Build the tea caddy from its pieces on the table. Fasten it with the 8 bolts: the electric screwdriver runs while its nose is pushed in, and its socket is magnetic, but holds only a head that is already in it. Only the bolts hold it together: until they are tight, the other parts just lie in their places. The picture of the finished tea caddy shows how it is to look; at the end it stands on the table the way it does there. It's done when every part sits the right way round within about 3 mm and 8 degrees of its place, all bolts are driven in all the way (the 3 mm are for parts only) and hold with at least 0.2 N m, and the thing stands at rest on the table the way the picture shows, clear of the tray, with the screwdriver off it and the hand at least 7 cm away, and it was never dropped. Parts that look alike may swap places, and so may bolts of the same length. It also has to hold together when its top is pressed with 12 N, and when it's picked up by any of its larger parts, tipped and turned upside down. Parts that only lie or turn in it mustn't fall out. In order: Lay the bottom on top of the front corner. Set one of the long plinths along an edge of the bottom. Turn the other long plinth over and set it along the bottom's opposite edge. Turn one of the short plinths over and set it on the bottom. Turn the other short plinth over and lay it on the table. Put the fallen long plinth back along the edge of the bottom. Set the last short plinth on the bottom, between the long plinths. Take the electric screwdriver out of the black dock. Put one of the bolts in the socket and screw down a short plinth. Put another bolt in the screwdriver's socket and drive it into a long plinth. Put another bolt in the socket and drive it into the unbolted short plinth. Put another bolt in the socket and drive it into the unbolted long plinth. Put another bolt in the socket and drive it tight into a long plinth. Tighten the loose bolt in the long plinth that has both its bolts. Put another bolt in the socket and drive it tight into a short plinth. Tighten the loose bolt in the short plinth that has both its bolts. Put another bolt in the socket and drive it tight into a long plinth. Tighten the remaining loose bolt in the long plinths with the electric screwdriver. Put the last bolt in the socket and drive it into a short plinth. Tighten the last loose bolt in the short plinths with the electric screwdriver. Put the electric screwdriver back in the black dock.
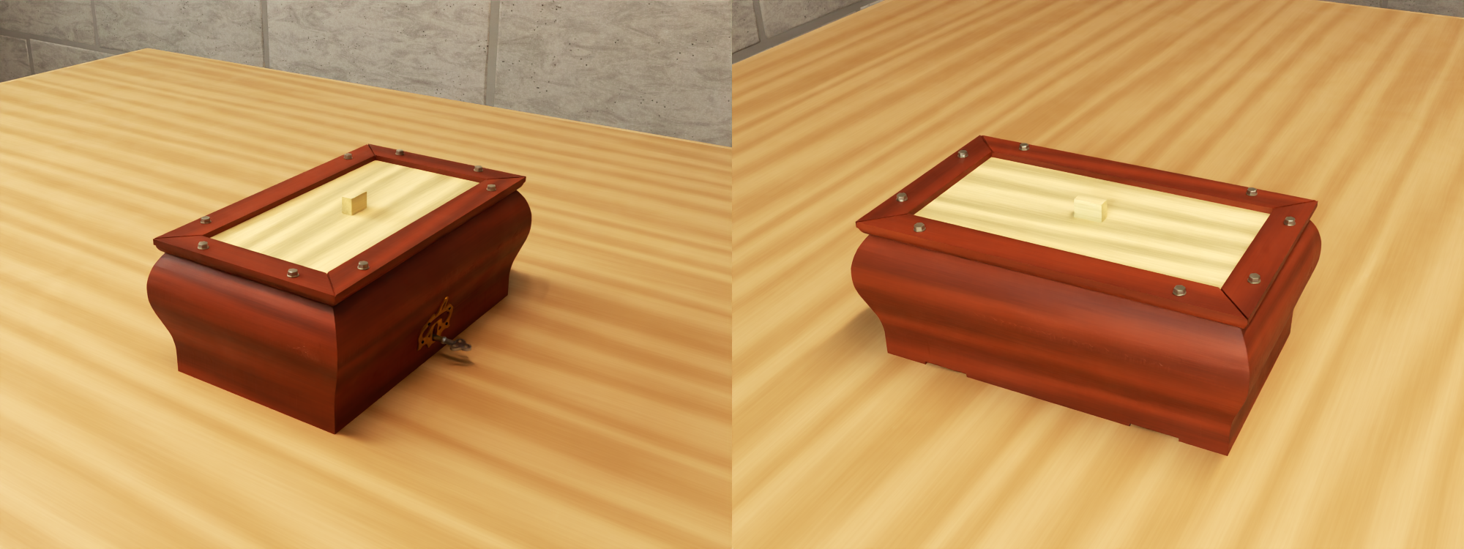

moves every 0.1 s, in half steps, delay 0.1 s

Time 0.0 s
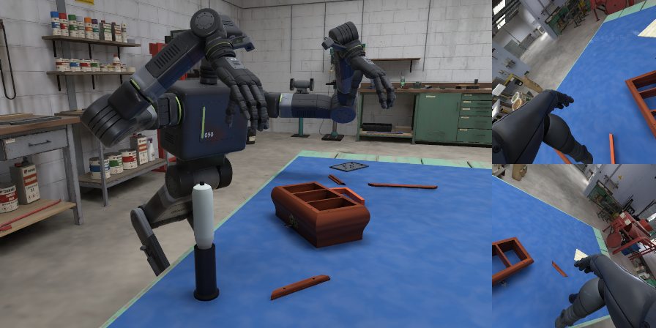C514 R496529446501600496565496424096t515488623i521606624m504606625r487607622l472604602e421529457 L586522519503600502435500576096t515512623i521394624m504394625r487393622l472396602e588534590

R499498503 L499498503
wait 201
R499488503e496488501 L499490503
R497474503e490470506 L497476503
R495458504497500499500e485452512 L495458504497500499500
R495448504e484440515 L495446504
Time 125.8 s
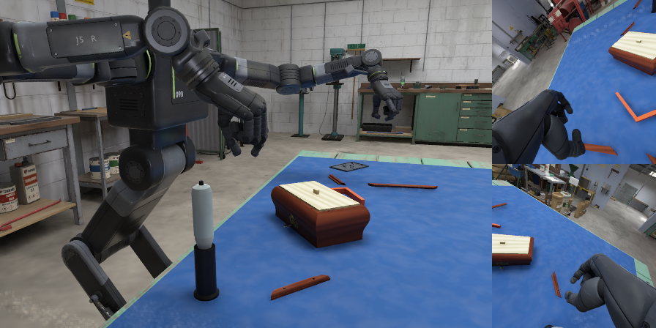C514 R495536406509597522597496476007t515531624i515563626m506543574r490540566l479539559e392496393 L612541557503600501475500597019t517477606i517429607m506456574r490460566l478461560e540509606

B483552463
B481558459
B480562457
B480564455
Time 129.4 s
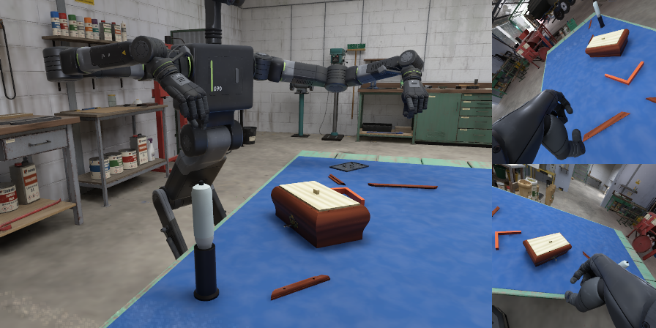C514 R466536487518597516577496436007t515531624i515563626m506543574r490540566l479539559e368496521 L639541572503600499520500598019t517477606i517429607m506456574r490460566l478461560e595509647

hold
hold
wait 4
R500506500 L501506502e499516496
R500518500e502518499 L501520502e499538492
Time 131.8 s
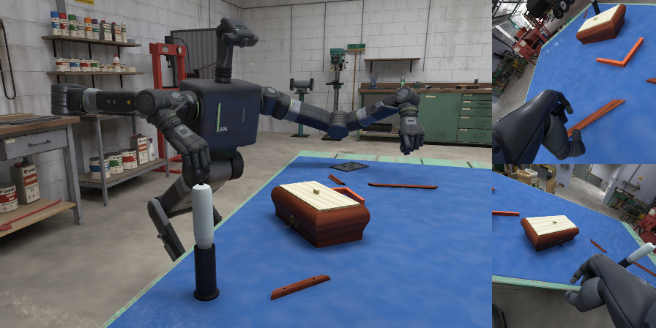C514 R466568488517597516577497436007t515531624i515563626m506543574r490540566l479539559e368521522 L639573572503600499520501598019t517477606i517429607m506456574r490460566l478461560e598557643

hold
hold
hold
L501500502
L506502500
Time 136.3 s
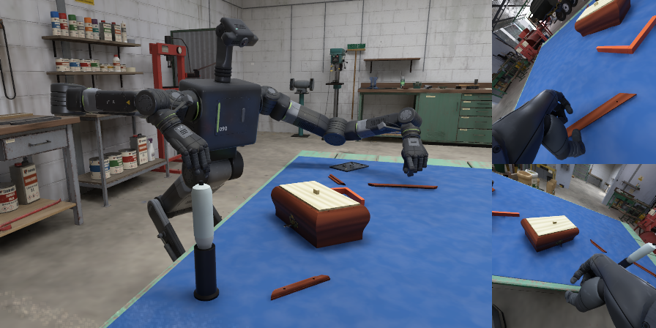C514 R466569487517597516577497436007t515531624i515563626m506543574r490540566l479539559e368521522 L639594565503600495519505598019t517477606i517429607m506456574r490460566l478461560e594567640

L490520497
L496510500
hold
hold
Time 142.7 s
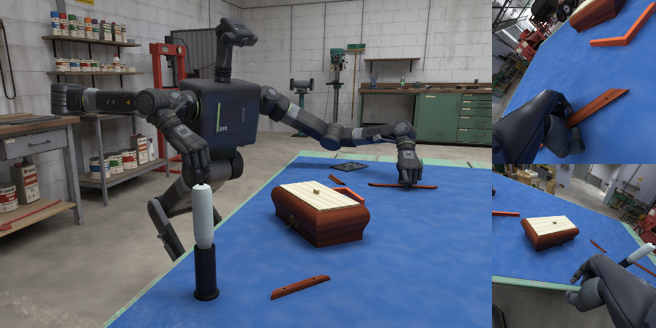C514 R466569487517597516577497436007t515531624i515563626m506543574r490540566l479539559e368521522 L637602564503600493519506598013t517473606i518434608m506456574r490460566l478461560e592571641

Lt500498500i500505500
Lt500497500i501505500
Lt500501500i500501500
Lt500499499i500502498m500500499r500500499l500500499
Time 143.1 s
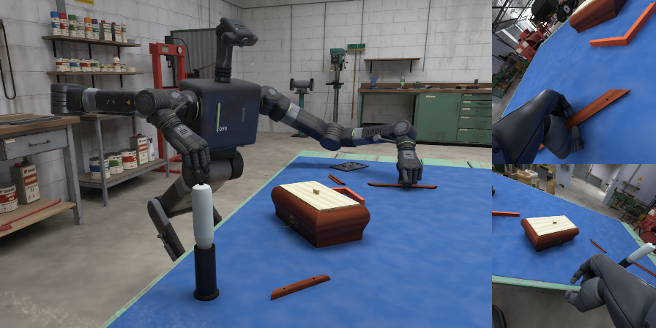C514 R466569487517597516577497436007t515531624i515563626m506543574r490540566l479539559e368521522 L637602564503600493519506598009t517471607i518438608m506457574r490460566l478461560e592571641

Lt500497498i500504497m500500497r500500497l501500497
Li501504498
Lt501496499i501505499m500500497r500500497l501499497
Lt500497499m500500497r500500497l501500497
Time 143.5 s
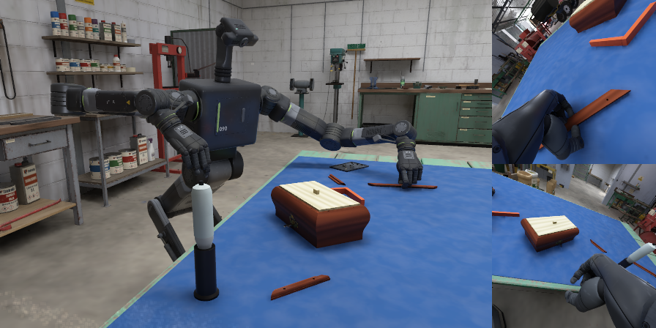C514 R466569487517597516577497436007t515531624i515563626m506543574r490540566l479539559e368521522 L637602564502600493519506598008t518470606i518438607m506456571r490460563l479461557e592571641

Lm500500497l500500498
Lm500500497r500500497l500500498
Lm500500497l500500498
Li501506497m500500497r500499497l500499498
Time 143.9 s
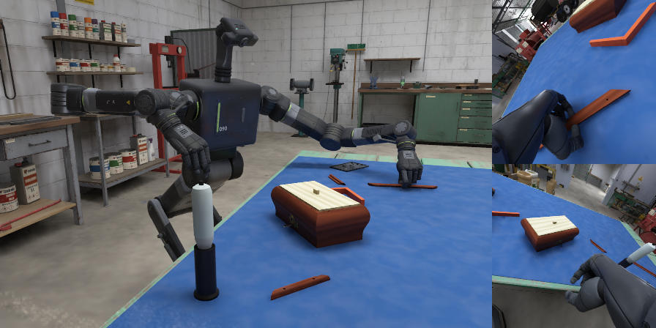C514 R466569487517597516577497436007t515531624i515563626m506543574r490540566l479539559e368521522 L637602564502600493519506598007t518469606i518438608m506456568r490460560l479460554e592571641

Lm500500497l500499498
Lm500500497
Lm500499498r499499499l500499499
Ll500499499
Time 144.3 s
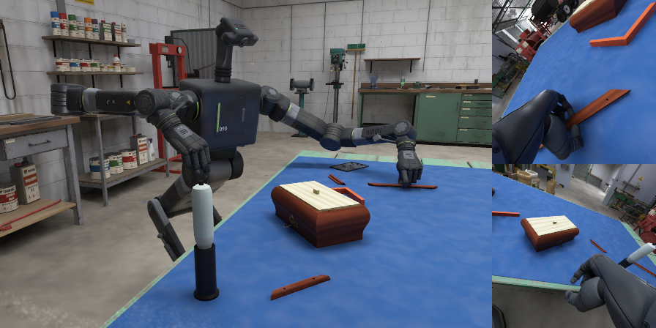C514 R466569487517597516577497436007t515531624i515563626m506543574r490540566l479539559e368521522 L637602564502600493519506598007t518469606i518438608m506456563r490459557l478459552e592571641

Lm500499499r499499499
Lr500498499
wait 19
L498496501
L497492499
L498482501
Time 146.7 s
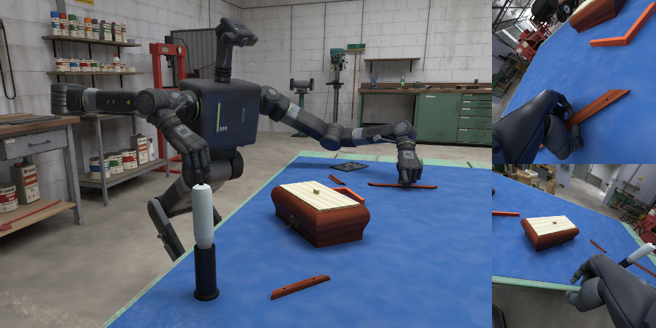C514 R466569487517597516577497436007t515531624i515563626m506543574r490540566l479539559e368521522 L637602564502600493519506598008t518469606i518438608m506455562r490457556l478458551e592571641

L501472502
L501462504
L499456503
L499460503
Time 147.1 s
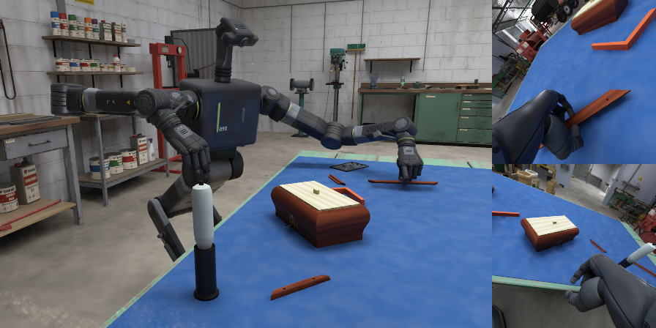C514 R466569487517597516577497436007t515531624i515563626m506543574r490540566l479539559e368521522 L637596564503600493519506598008t518469606i518438608m506455562r490457556l478458551e593568641

L498468501
L500480500
hold
hold
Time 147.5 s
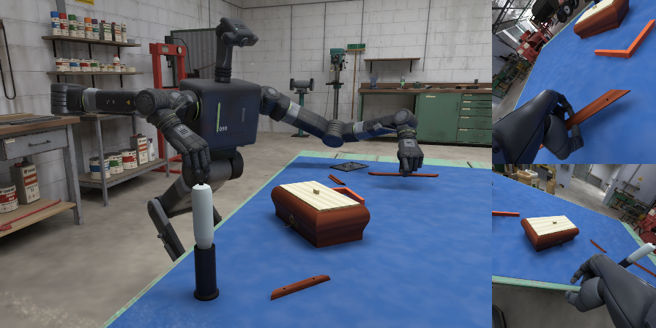C514 R466569487517597516577497436007t515531624i515563626m506543574r490540566l479539559e368521522 L637591564503600493519506598008t518469606i518438608m506455562r490457556l478458551e594567641

L498498501
hold
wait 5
Lt500498499
hold
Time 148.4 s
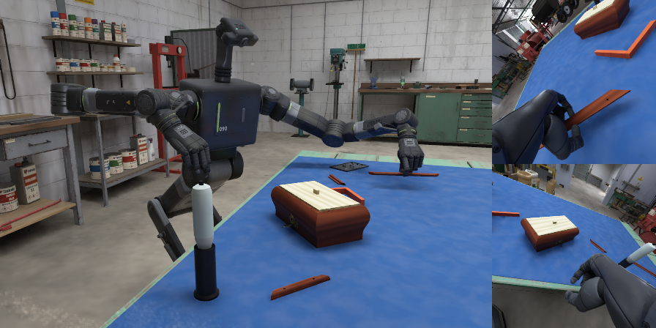C514 R466569487517597516577497436007t515531624i515563626m506543574r490540566l479539559e368521522 L637591564502600493519506598008t518469606i518438608m506455562r490457556l478458551e594567641

hold
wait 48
R499496503 L499496503
R499486503e499486503 L499486503e497490497
R499470503e499470503 L499470503e493474494
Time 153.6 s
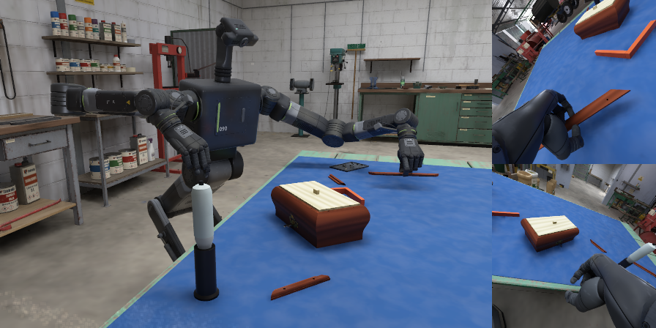C514 R466568488517597516577497436007t515531624i515563626m506543574r490540566l479539559e368520522 L637591564502600493519506598008t518470607i518438608m506455562r490457556l478458551e594566640

R496456501497500499500e496458501 L499452503497502499500e490456491
R497446503e496452501 L499444503e488442490
R499438503e497448499 L498436501e486430486
R499434503e500446496 L498434501e484422485
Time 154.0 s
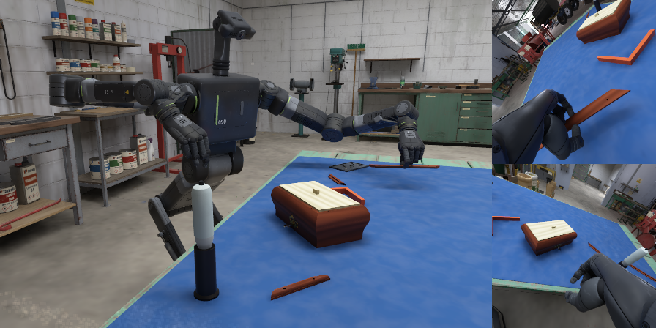C514 R466559488518597515577495436007t515531624i515563626m506543574r490540566l479539559e367511522 L637581564503600492520507598008t518470607i518438608m506455562r490457556l478458551e592555639

R500430500e499444496 L501430502e482416486
R500428500e500442494 L501430502e478410483
R500432500e500444494 L498432501500498500500e476408481
R500440500e500450494 L496442501e471414481
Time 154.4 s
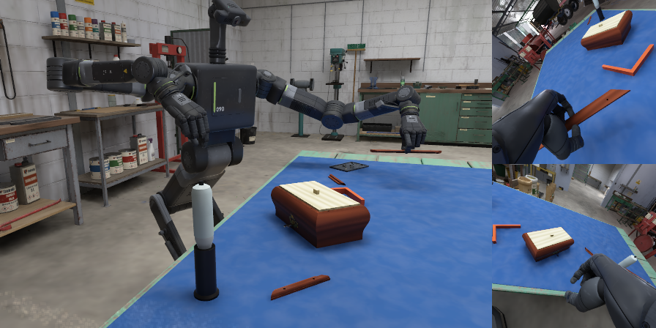C514 R466545488518597515577496436007t515531624i515563626m506543574r490540566l479539559e368499522 L637567564502600493521507598008t518470607i518438608m506455562r490457556l478458551e591541637

R501450502502500499500e500458494 L499452503e471422481
R500462500e500466494 L499464503e471434481
R500474500e500478494 L498476501e474450482
Le477468485
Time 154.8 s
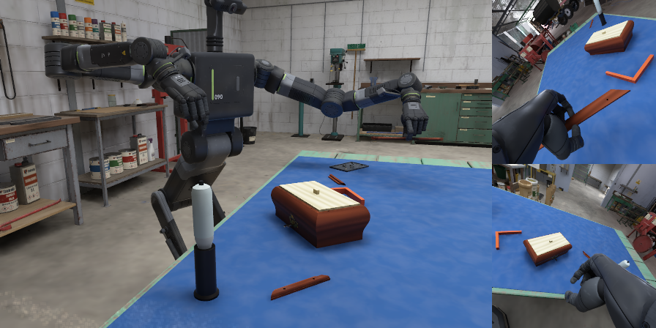C514 R466536487518597516577496436007t515531624i515563626m506543574r490540566l479539559e368492521 L637558564502600493520506598008t518470607i518438608m506455562r490457556l478458551e589531634

Re501498497
L499502503e492492497
R501500502e501510497 L499502503502500499500
Lt500497498
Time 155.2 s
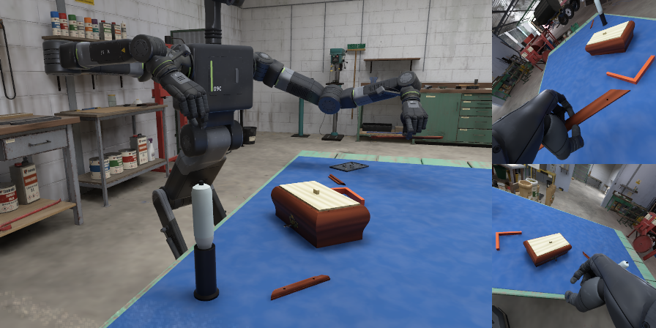C514 R466535487518597516577496436007t515531624i515563626m506543574r490540566l479539559e367491521 L637558564502600493520506598008t518470607i518438608m506455562r490457556l478458551e587529633

R499502503501500502500
hold
hold
hold
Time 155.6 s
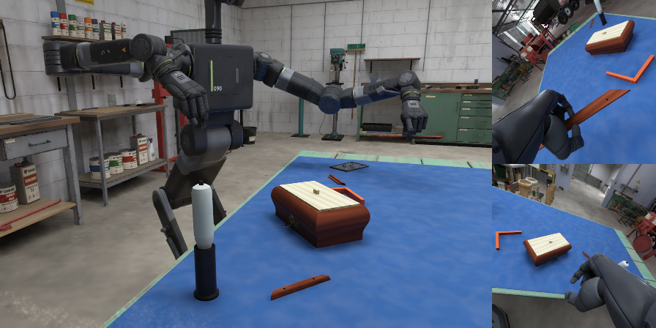C514 R466535487517597516577497436007t515531624i515563626m506543574r490540566l479539559e368493521 L637558564503600493520506598008t518470607i518438608m506455562r490457556l478458551e587530633

hold
hold
hold
hold
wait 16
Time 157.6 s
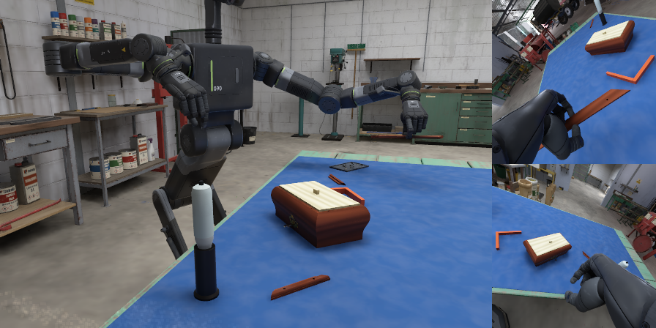C514 R466535487517597516577497436007t515531624i515563626m506543574r490540566l479539559e368493521 L637557564503600493520506598008t518470607i518438608m506455562r490457556l478458551e587530633

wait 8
Le505494507
Le510486515
Le513480523
Le513478523
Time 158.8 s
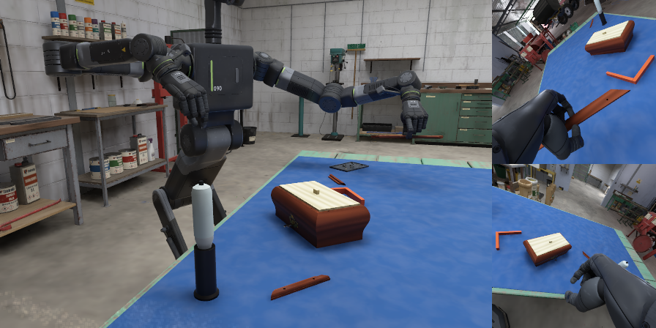C514 R466535487517597516577497436007t515531624i515563626m506543574r490540566l479539559e368492521 L637557564503600494520506598008t518470607i518438608m506455562r490457556l478458551e588528636

Le513476523
Le512474521
Le512474519
Le511476517
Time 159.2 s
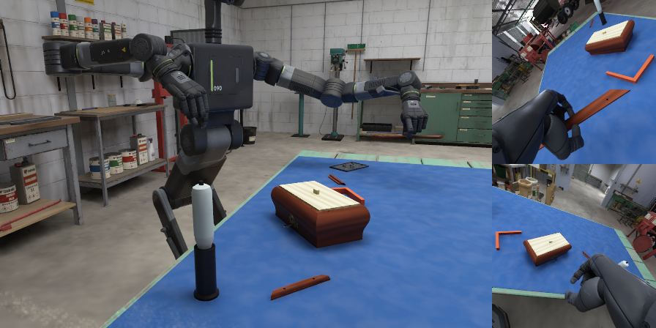C514 R466535487517597516577497436007t515531624i515563626m506543574r490540566l479539559e368492521 L637557564503600494520506598008t518470607i518438608m506455562r490457556l478458551e591523640

L491498499498496501500
L481498496498492501500
L464500490500484500500
L447496484500476500500e497510548
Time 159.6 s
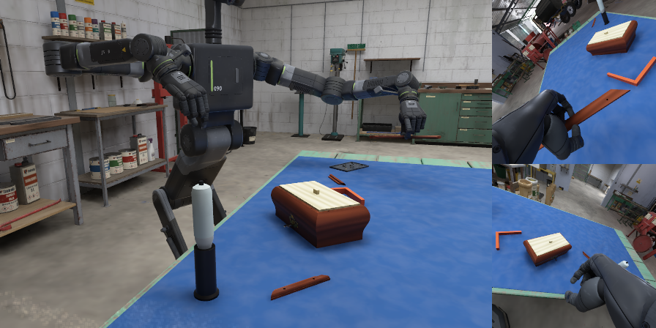C514 R466535487517597516577497436007t515531624i515563626m506543574r490540566l479539559e368493521 L633557563503600493514506599008t518470607i518438608m506455562r490457556l478458551e591523645

L428496479498468501500
L418492476498464501500
L415494475498462501500
L417492474496462501500
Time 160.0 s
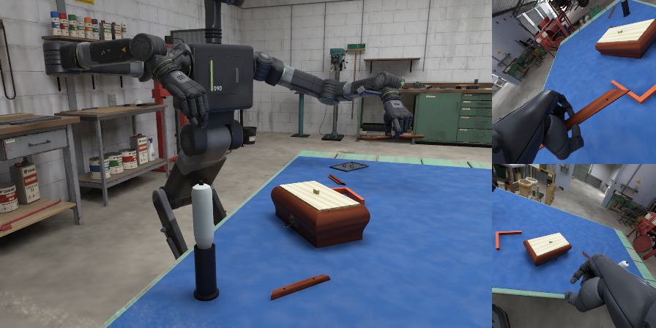C514 R466535488517597516577497436007t515531624i515563626m506543574r490540566l479539559e368492521 L618557557505600494490507599008t518470607i518438608m506455562r490457556l478458551e590524655

L416494472494462502500
L415496475494462500500
L415498475494464500500
L418496476493464498500
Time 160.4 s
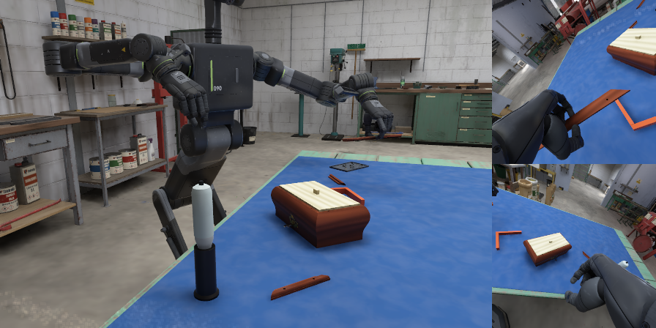C514 R466535487517597516577497436007t515531624i515563626m506543574r490540566l479539559e368492521 L601556551507599491465511593008t518470607i518438608m506455562r490457556l478458551e589528656

L419496478495462498500
L420498481495462498500
L418498482495462498500
L417496480494462496500
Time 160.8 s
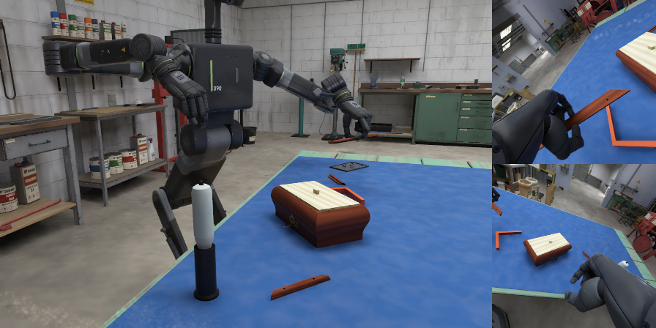C514 R466535487517597516577497436007t515531624i515563626m506543574r490540566l479539559e368492521 L584556546512599489442515580008t518470607i518438608m506455562r490457556l478458551e586535647

L419496480494462496500e476532419
L420498477494462496500e475522411
L420498477496464495500
L418498476496464495500
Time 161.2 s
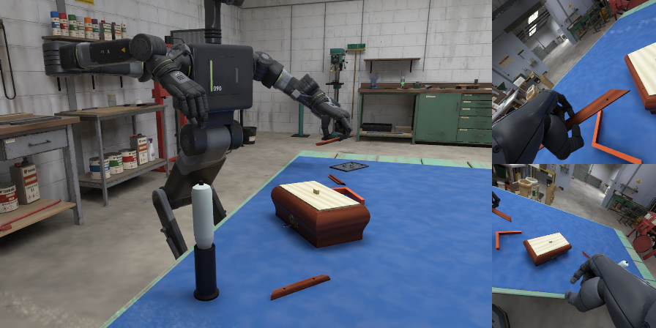C514 R466535487517597516577497436007t515531624i515563626m506543574r490540566l479539559e368493521 L568555541518598489423521561008t518470607i518438608m506455562r490457556l478458551e580541630

L432500479499470496500
L443498481499480498500e477488428
L456496485499484498500e525412431
L464496490499484498500e543366428
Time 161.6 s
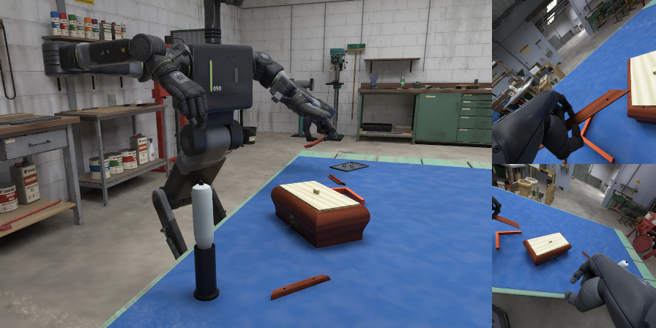C514 R465535487517597516577497436007t515531624i515563626m506543574r490540566l479539559e368493521 L555555537522597490415524547008t518470607i518438608m506455562r490457556l478458551e576537614

L469500492499482498500e524360422
L452502486499476498500e487350398
L438500479500468496500e447352379
L436496478500464494500e420378385
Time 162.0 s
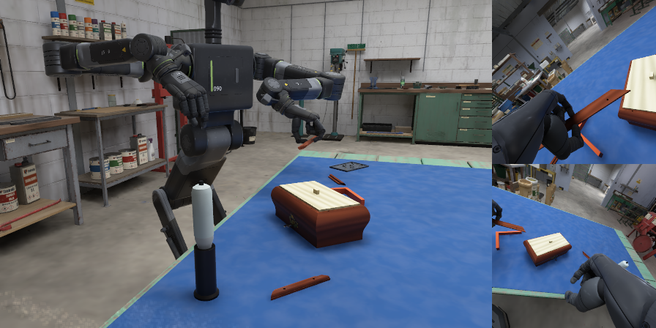C514 R466535487517597516577497436007t515531624i515563626m506543574r490540566l479539559e368493521 L546555533526596493409527532008t518469607i518438608m506455562r490457556l478458551e575508594

L439494481498468494500e414414409
L453494488497476497500e430446439
L470498494499484498500e452472463
L487500499
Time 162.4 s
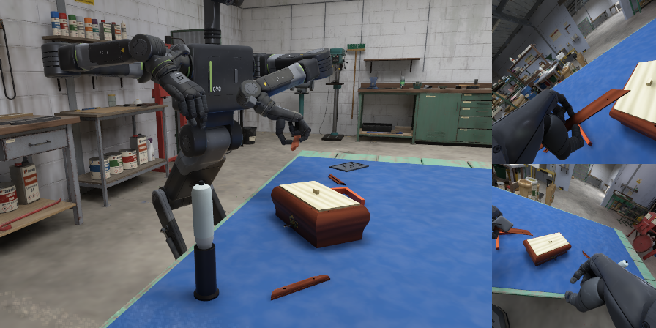C514 R465535487517597516577497436007t515531624i515563626m506543574r490540566l479539559e368493521 L536555530531595497406531515008t518469606i518438608m506455562r490457556l478458551e561495581

L496500501501498502500
hold
L501498502
hold
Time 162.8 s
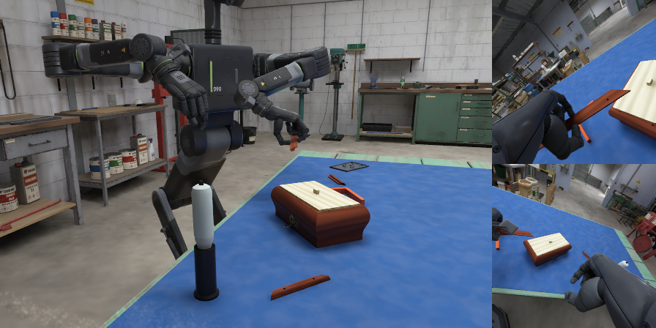C514 R466535487517597516577497436007t515531624i515563626m506543574r490540566l479539559e368493521 L536555530530595497406530514008t518469606i518438608m506455562r490457556l478458551e560495580

hold
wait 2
B501497502
B502491506
B504484510
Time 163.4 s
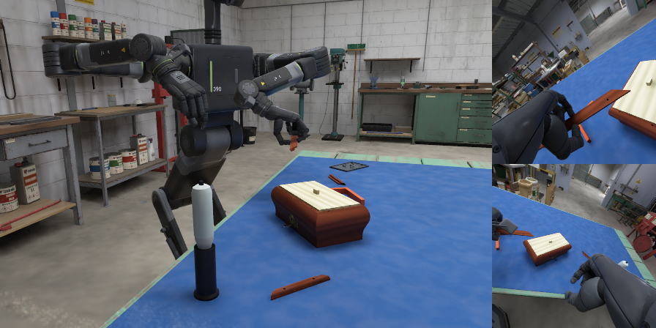C514 R466535487517597516577497436007t515531624i515563626m506543574r490540566l479539559e368493519 L536555530530595497406530513008t518469606i518438608m506455562r490457556l478458551e559495579

B506477515
B508471519
B510465523
B512460527
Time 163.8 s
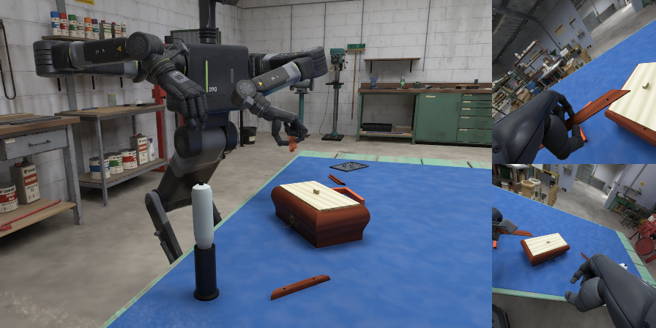C514 R466535478516597517580497440007t515531624i515563626m506543574r490540566l479539559e366493503 L533555524530595499405530509008t518469606i518438608m506455562r490457556l478458551e554495574

B513456530
B515451533
B516447535
B517444537
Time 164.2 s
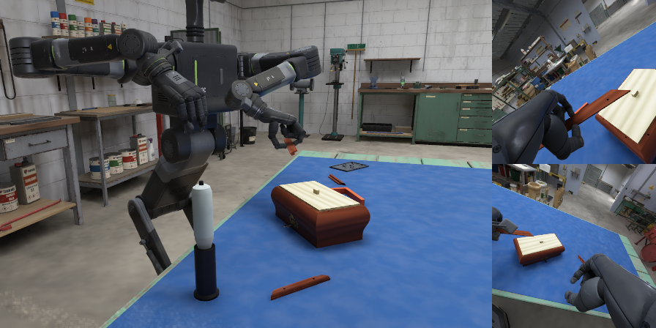C514 R467535461515597518585497448007t515531624i515563626m506543574r490540566l479539559e366493475 L531555513530595501405530500008t518469606i518438608m506455562r490457556l478458551e546495564

B517443539
B517442539
B517441539
B518442539
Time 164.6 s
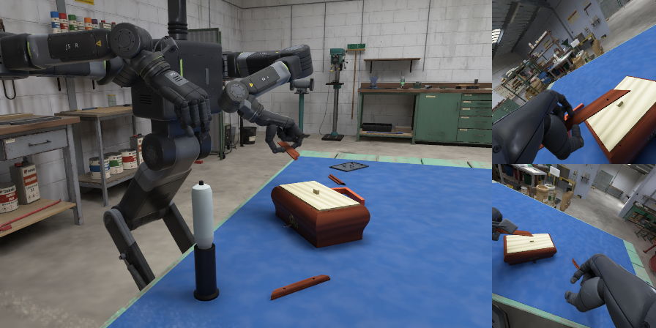C514 R471535439513597520591497458007t515531624i515563626m506543574r490540566l479539559e369493442 L528555498530595505405530489008t518469606i518438608m506455562r490457556l478458551e538495552

B518443539
B517444537
B516447535
B514451533
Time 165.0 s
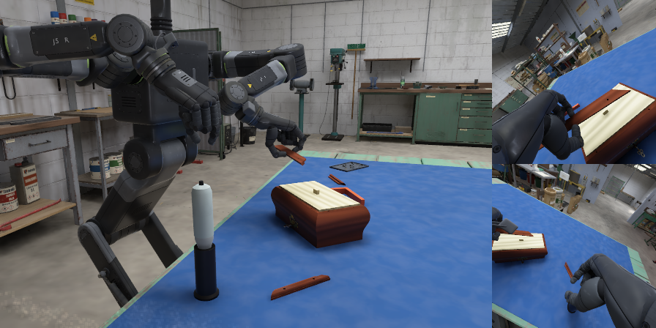C514 R478535419510597521595497469007t515531624i515563626m506543574r490540566l479539559e376493410 L528555484529595508407530478008t518469606i518438608m506455562r490457556l478458551e532495539

B513456530
B512460527
B510466522
B508470519
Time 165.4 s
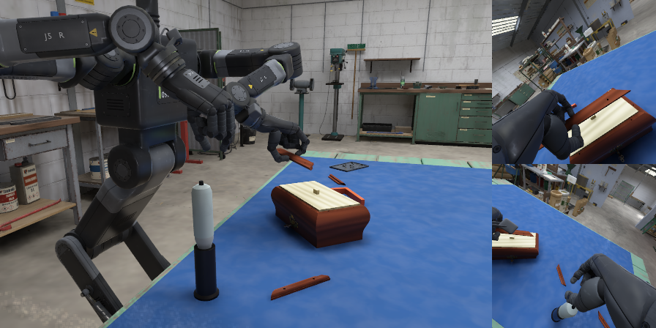C514 R485535404508597522597497477007t515531624i515563626m506543574r490540566l479539559e384494388 L529555473528595511409530470008t518469606i518438608m506455562r490457556l478458551e528495529

B506477515
B504484511
B502491506
hold
